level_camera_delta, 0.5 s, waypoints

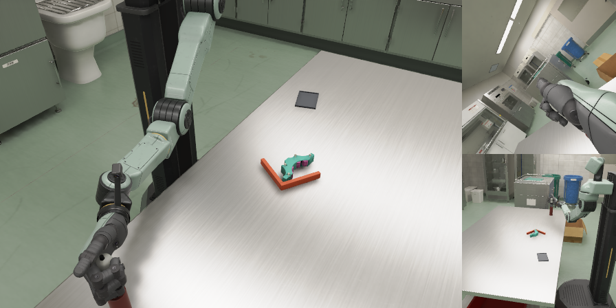R -173 581 384, 77 0 -64, -64 -1 -77, 0, tips 67 119 93, 29 61 95, 7 57 95, -16 61 99. Base. Camera 1542, -1 63 78, 100 1 0

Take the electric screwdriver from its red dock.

R500500495500500499500t500500500i500499497m500498496r500498497 B500500500
